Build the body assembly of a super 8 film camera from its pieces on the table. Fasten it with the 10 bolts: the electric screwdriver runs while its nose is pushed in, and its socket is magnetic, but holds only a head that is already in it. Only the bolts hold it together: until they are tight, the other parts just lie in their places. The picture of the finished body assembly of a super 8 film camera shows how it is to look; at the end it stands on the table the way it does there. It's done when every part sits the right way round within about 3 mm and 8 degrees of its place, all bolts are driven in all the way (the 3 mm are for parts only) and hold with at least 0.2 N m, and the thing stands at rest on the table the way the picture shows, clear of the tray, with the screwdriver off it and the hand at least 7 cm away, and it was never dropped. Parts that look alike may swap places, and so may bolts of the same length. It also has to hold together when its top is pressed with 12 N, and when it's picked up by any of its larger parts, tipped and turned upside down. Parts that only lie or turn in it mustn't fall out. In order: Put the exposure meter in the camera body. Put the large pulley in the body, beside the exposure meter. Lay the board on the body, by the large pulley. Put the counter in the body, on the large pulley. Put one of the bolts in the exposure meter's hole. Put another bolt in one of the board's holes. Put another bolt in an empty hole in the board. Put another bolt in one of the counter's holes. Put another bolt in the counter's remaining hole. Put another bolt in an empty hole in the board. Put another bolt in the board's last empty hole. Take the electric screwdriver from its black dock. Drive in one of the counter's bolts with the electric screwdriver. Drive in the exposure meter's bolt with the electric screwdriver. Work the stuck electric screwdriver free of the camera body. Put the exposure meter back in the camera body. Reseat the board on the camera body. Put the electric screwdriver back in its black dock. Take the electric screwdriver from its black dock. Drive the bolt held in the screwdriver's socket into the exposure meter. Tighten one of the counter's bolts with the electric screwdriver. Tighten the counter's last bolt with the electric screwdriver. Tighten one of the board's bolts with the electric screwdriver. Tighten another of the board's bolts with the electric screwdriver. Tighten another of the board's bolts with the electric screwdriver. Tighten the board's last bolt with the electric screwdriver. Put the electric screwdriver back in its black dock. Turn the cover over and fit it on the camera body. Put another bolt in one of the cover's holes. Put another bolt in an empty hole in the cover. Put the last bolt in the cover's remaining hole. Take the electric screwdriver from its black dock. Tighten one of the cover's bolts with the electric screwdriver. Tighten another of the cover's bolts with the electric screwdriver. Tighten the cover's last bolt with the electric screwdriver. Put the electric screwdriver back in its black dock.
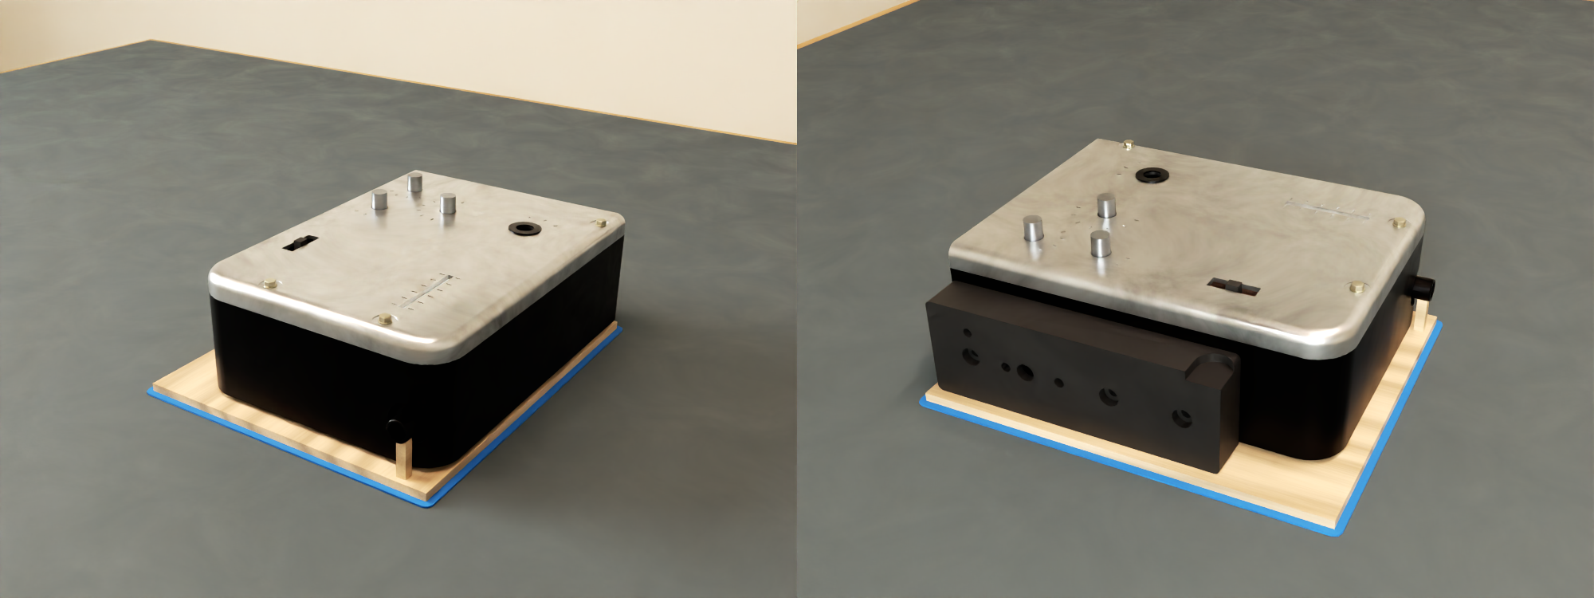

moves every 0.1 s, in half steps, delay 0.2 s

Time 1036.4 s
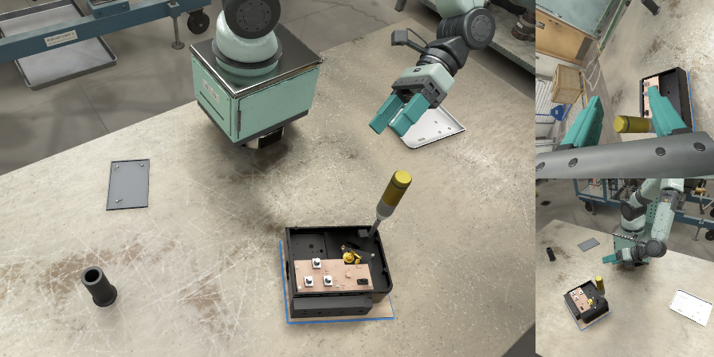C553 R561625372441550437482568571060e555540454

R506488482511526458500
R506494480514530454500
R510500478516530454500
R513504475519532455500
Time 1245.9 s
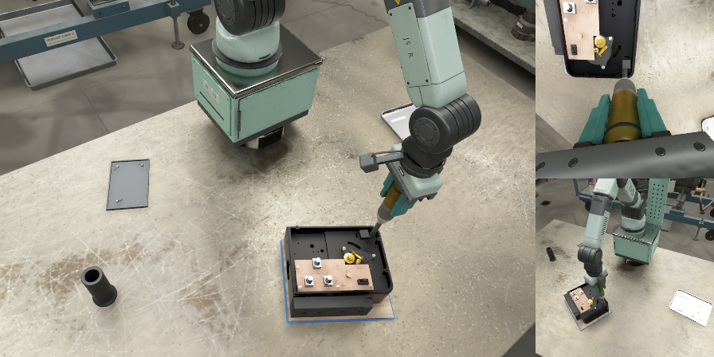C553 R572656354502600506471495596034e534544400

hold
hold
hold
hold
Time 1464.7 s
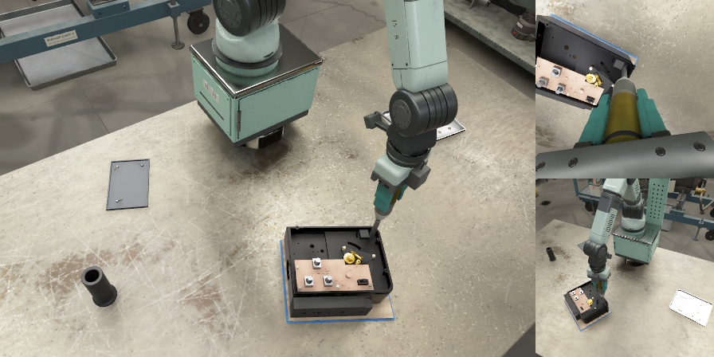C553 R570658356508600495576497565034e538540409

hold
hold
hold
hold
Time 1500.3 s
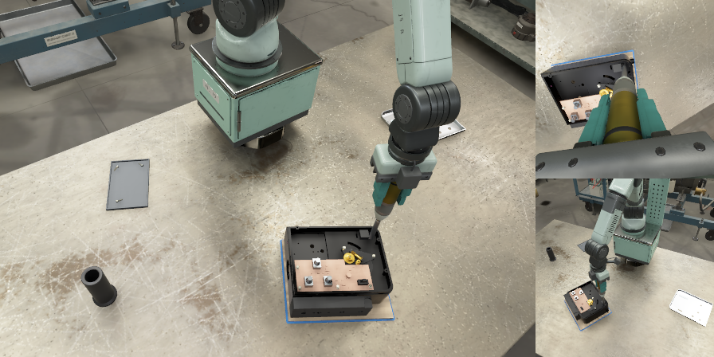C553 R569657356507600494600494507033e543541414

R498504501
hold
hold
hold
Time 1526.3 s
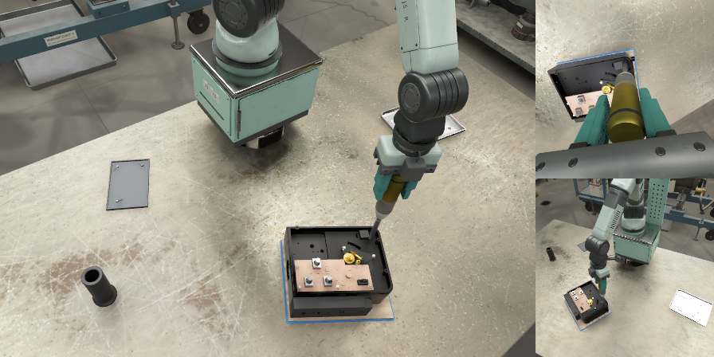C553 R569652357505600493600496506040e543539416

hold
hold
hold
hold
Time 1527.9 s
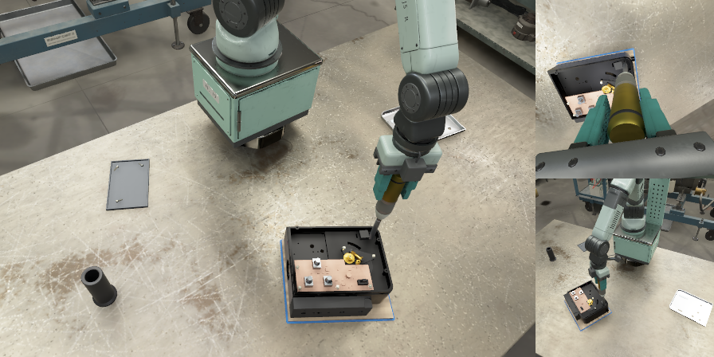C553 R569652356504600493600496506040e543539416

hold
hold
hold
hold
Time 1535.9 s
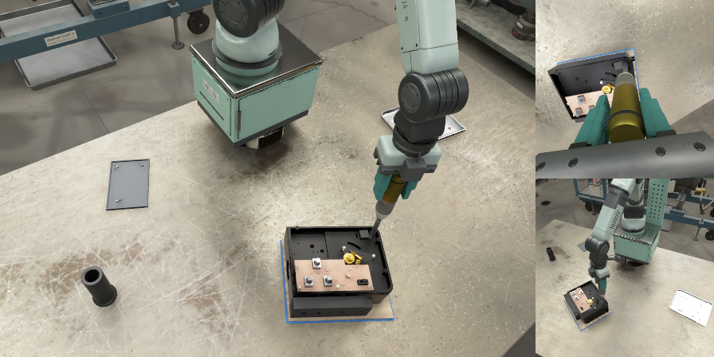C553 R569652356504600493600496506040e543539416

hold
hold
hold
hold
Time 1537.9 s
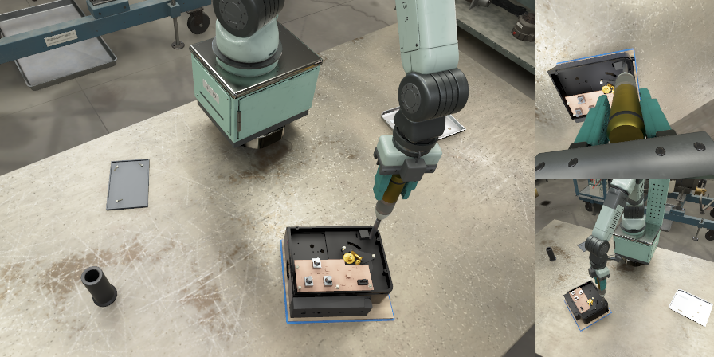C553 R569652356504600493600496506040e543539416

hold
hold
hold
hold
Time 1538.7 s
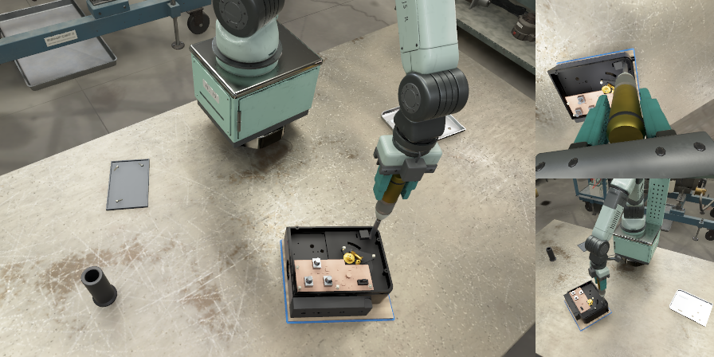C553 R569652356504600493600496506040e543539416

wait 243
R501498502502500499500
R502496503503500498500
R502496503505500497500
R502496503504500500500
R501498502
hold
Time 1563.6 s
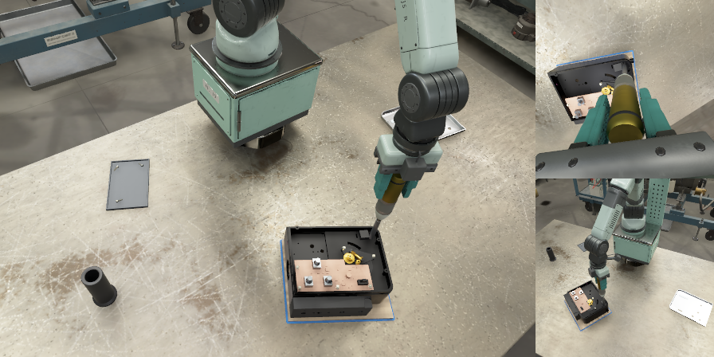C553 R570651357506600496600494506040e542539416

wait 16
R500500500500500500460
hold
hold
hold
hold
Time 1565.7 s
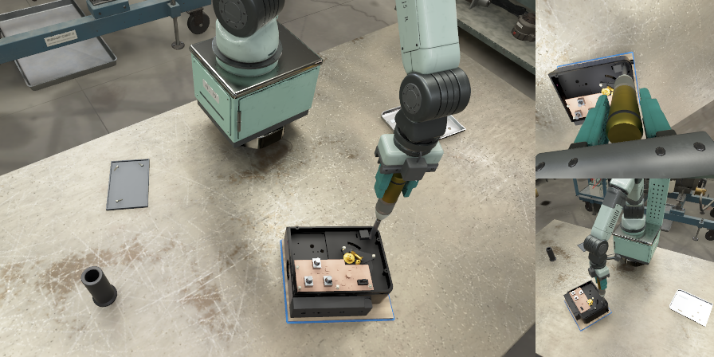C553 R570651357505600496600495506040e542539416

hold
hold
hold
hold
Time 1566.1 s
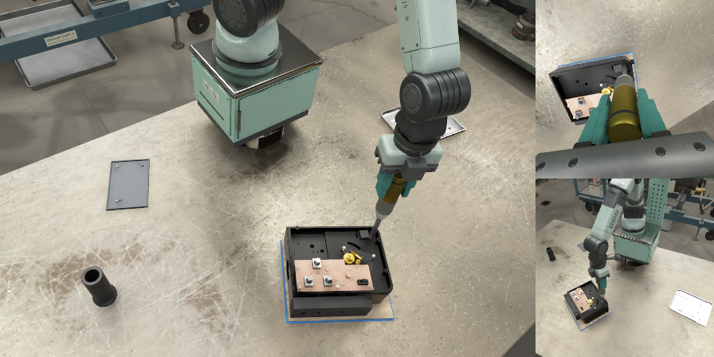C553 R570651357505600496600495506034e542539416

hold
hold
hold
hold
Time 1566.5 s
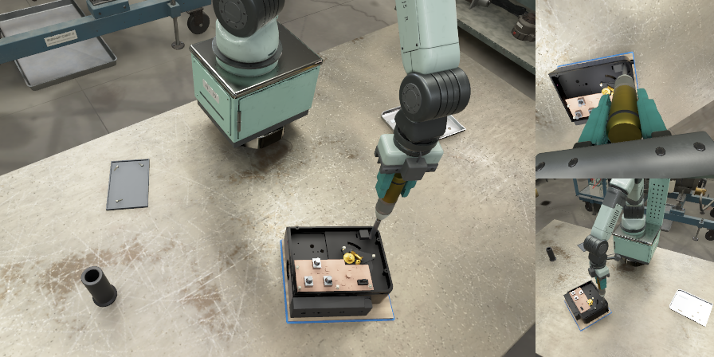C553 R570651357505600496600495506034e542539416

hold
hold
hold
hold
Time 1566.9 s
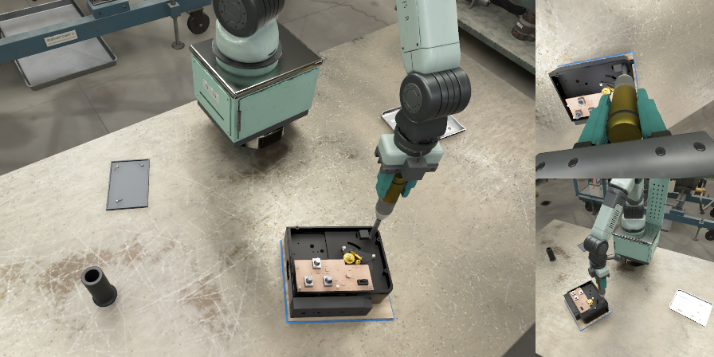C553 R570651357505600496600495506034e542539416

hold
hold
hold
hold
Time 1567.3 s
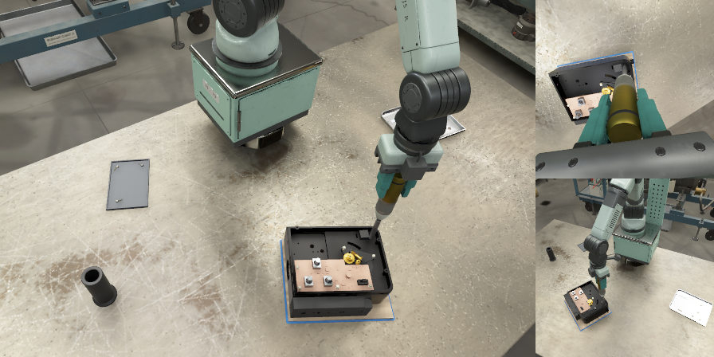C553 R570651357505600496600495506034e542539416

hold
R501498502
hold
R500500500502500499500
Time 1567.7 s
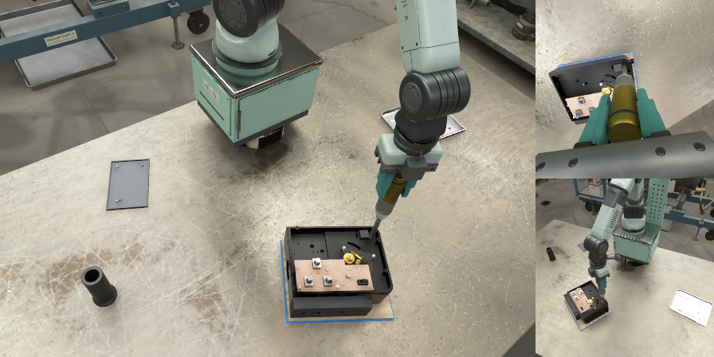C553 R570651357505600496600495506034e542539416

hold
R501502502
R501500502
hold
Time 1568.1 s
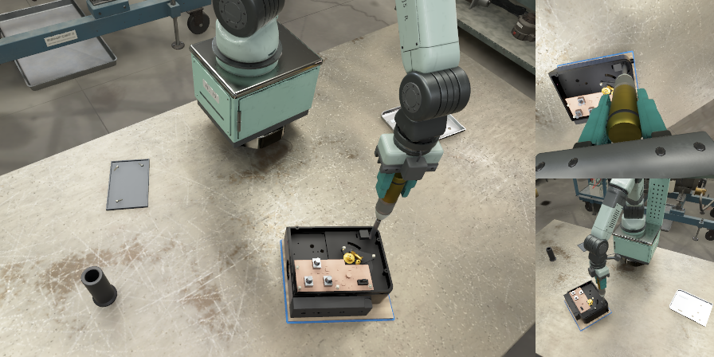C553 R570651357505600495600495506034e542539416

R501502502
R501500502
hold
hold
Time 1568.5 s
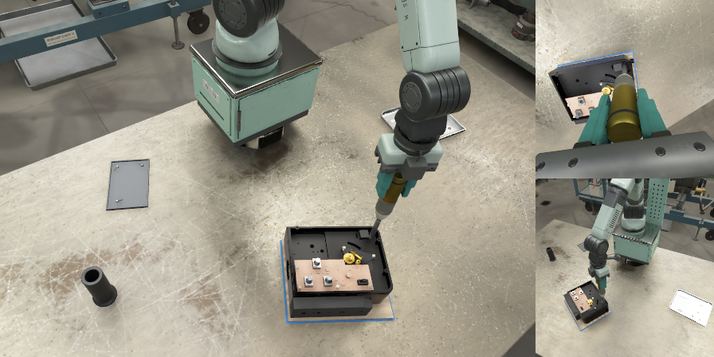C553 R570651357505600495600495506034e542539416

hold
hold
hold
hold
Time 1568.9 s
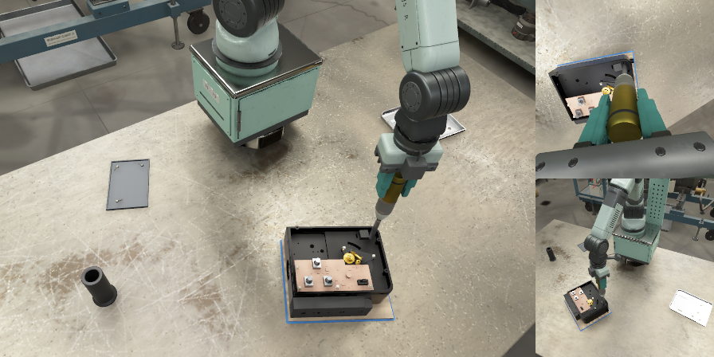C553 R570651357505600495600495506034e542539416

hold
hold
hold
hold
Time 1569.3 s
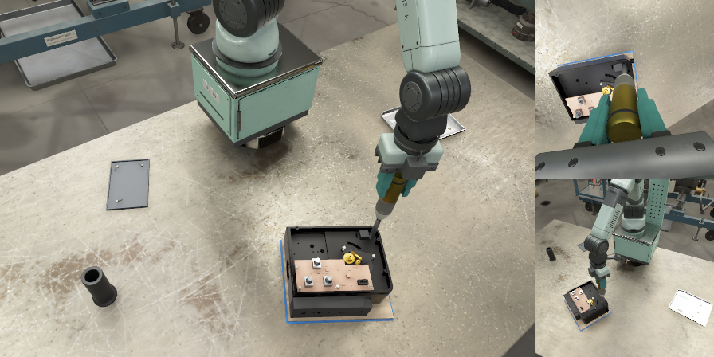C553 R570651357505600495600495506033e542539416

hold
hold
hold
R500504500
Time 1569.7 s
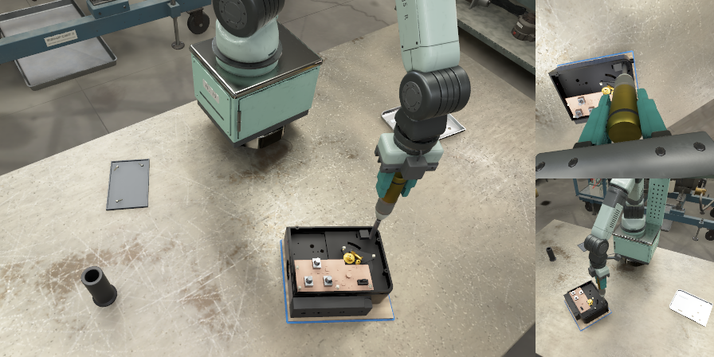C553 R570651357505600495600495506034e542539416

R500502500
hold
hold
hold
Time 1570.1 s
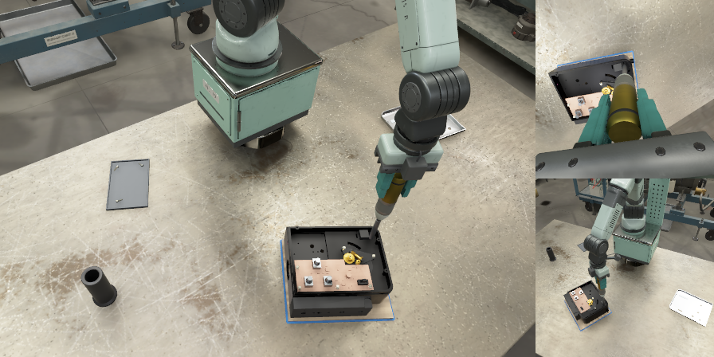C553 R570651357505600495600495506033e542539416

R501502502
hold
hold
hold
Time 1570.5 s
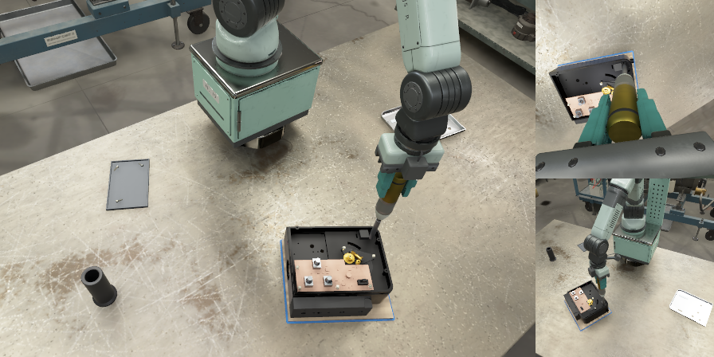C553 R570651357505600495600495506034e542539416

hold
hold
R501504502
R500502500
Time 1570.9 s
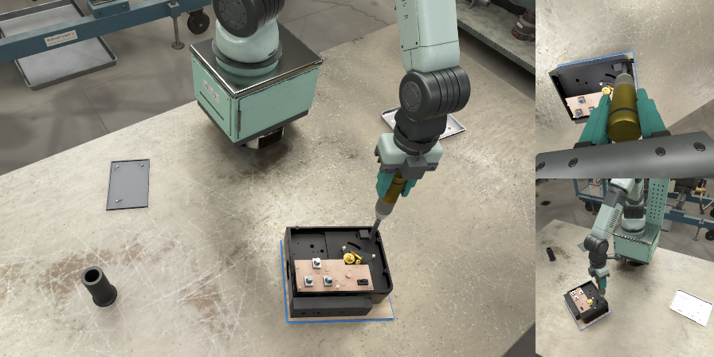C553 R570651357505600495600495506034e542539416

R500504500
hold
R501500502
R501502502
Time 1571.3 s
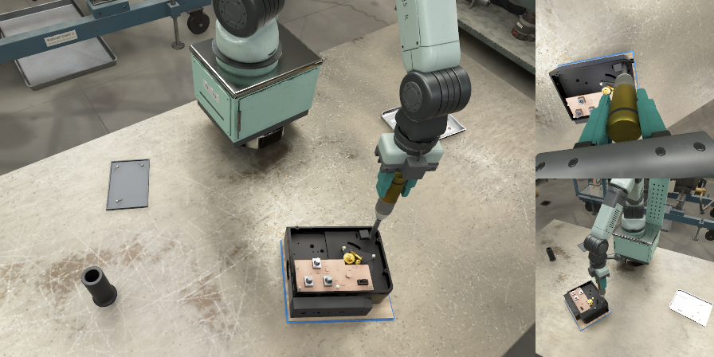C553 R570651357505600495600495506033e542539416

R501502502
hold
hold
hold
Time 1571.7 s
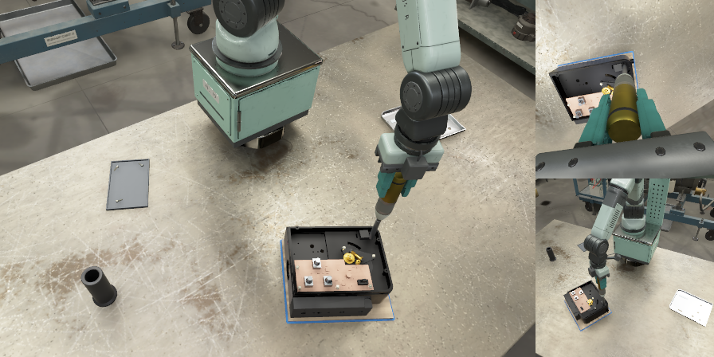C553 R570650357505600496600495506033e542539416

hold
hold
hold
hold
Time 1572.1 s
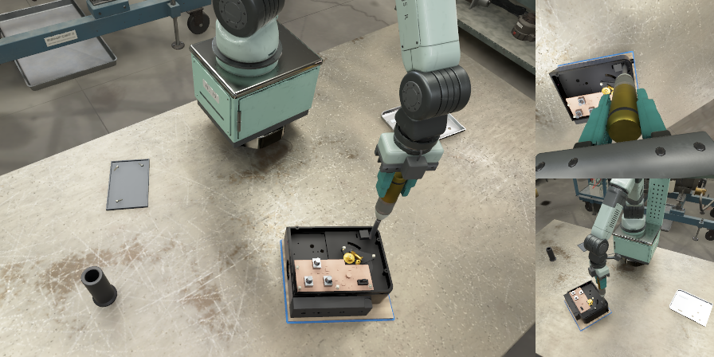C553 R570650357505600496600495506033e542539416

hold
hold
hold
hold
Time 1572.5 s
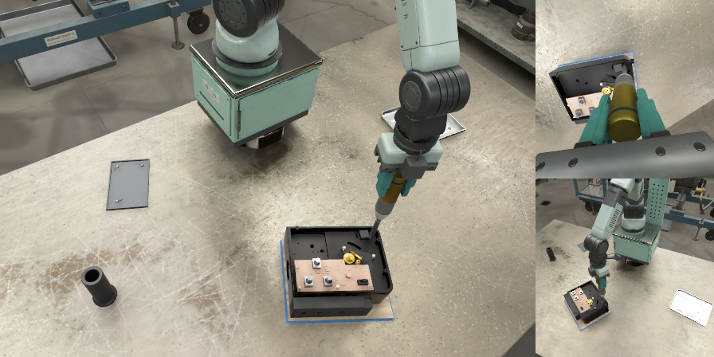C553 R570651357505600495600495506033e542539416

hold
R502504499
R502502499
hold
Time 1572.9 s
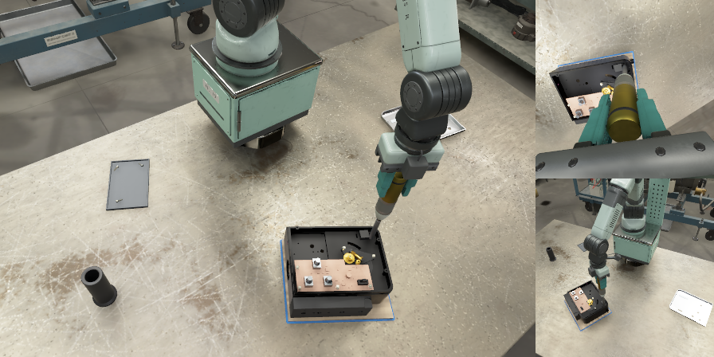C553 R570651357505600496600495506033e542539416

hold
hold
hold
hold
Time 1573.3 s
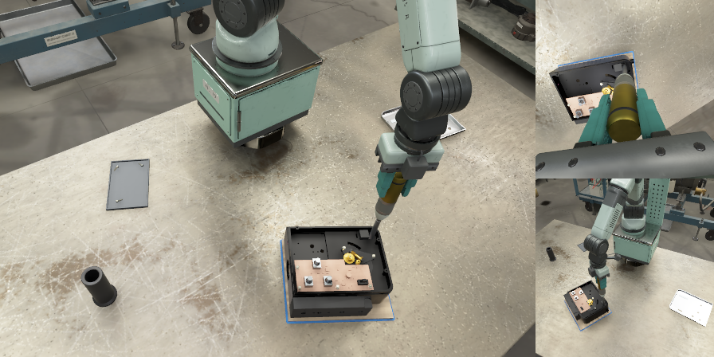C553 R570651357505600496600495506033e542539416

hold
hold
hold
hold
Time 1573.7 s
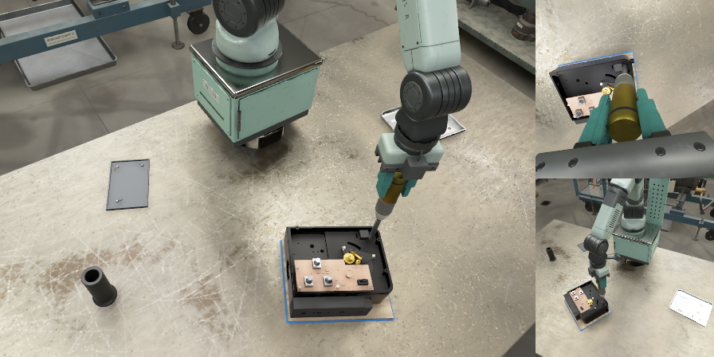C553 R570651357505600496600495506033e542539416

hold
hold
hold
hold
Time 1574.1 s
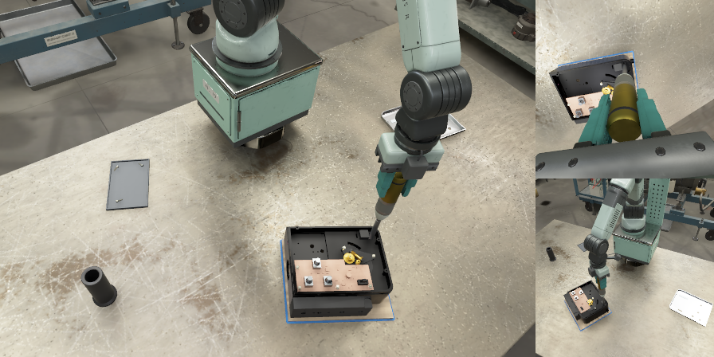C553 R570651357505600495600495506033e542539416

hold
hold
hold
hold
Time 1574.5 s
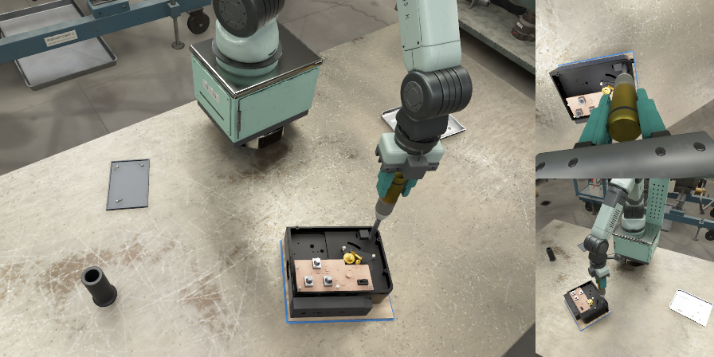C553 R570651357505600495600495507033e542539416

hold
hold
hold
hold
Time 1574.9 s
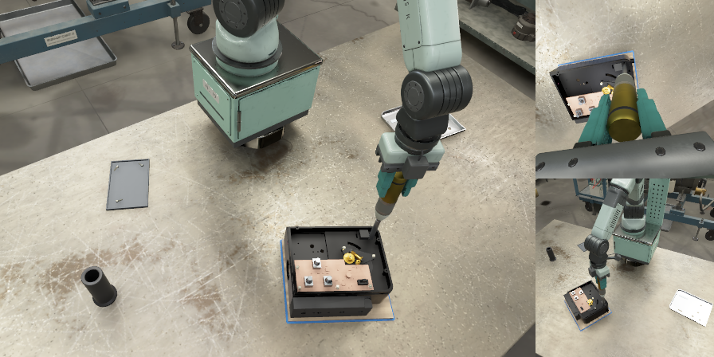C553 R570650357504600495600496507033e542539417

hold
hold
hold
hold
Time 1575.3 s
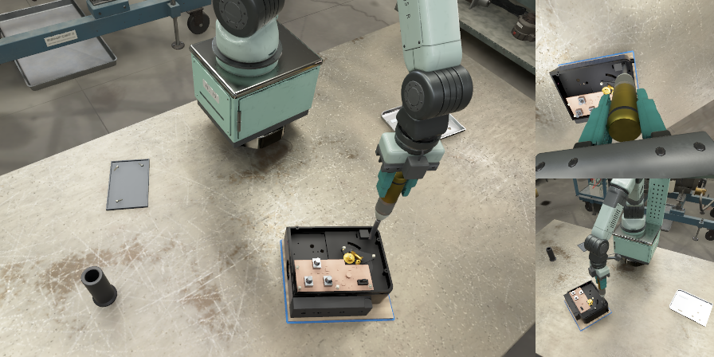C553 R570651357504600495600496507033e542539417

hold
hold
hold
hold
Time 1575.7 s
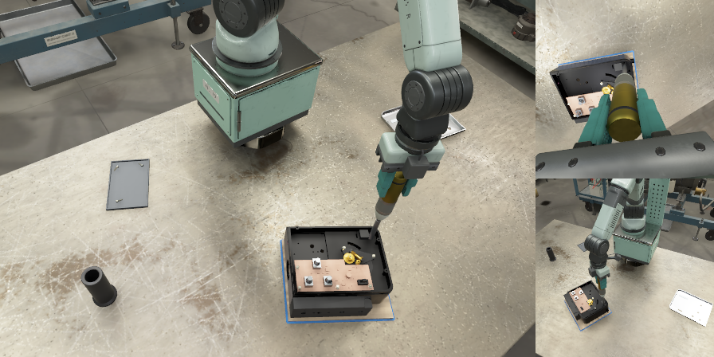C553 R570650357504600495600496507034e542539417

hold
hold
hold
hold
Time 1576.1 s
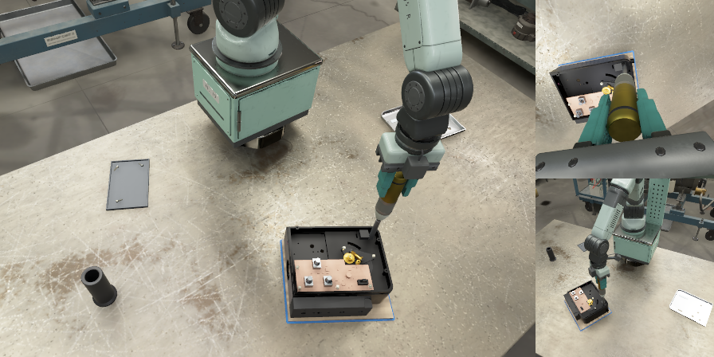C553 R570651357504600495600496506034e542539417

R500506500
R500504500
R500502500
hold
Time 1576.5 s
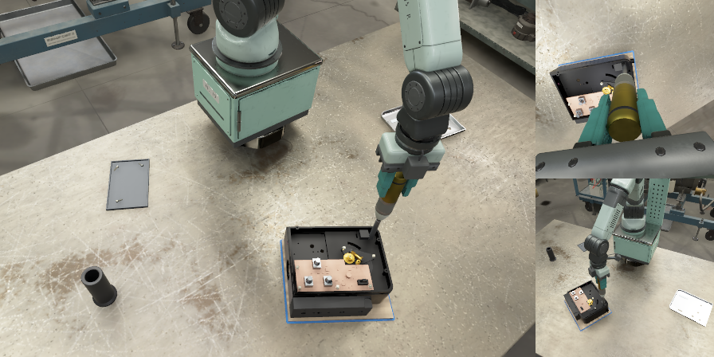C553 R570651357504600495600496506034e542539417

hold
hold
hold
R501500502502502499500
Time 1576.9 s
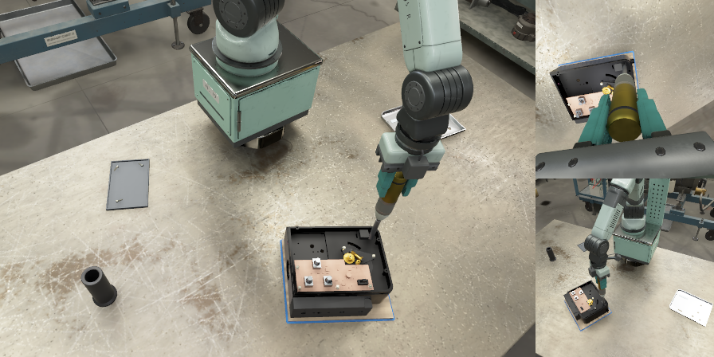C553 R570651357504600495600496507034e542539417

R506498501501502502500
R506500501502502503500
R504496500503500505500
hold
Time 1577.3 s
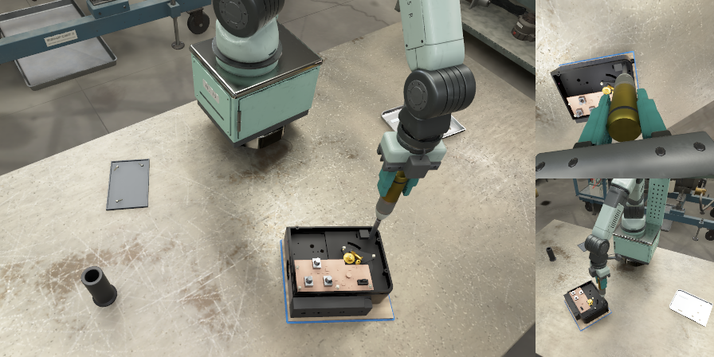C553 R570650357503600495600497506034e543539417

hold
R500500500
R500504500504500502500
R500508500
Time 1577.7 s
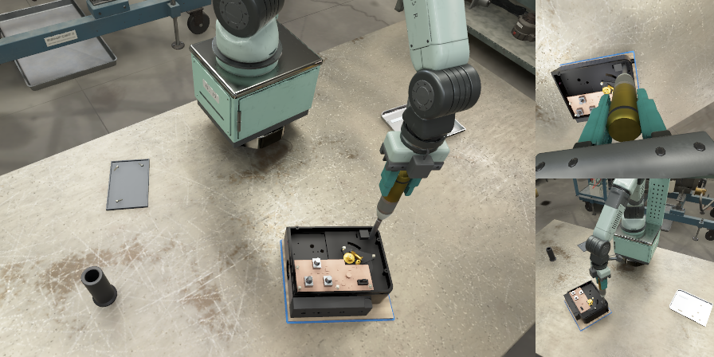C553 R571650357502600495600499506034e544540417

R498510501
R499510503
hold
hold
